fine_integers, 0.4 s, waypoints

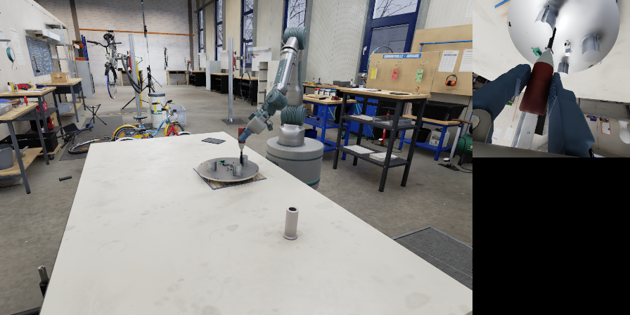R 425 152 184, 56 -31 -77, 49 87 0, 37. Base. Camera 941 1300 530, -37 -87 -33, -92 39 1
42487,15226,18368,6306,23809,-2231,3658,0,0,0

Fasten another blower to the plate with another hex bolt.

42537,15260,17996,6300,23785,-2264,2746,0,1,0
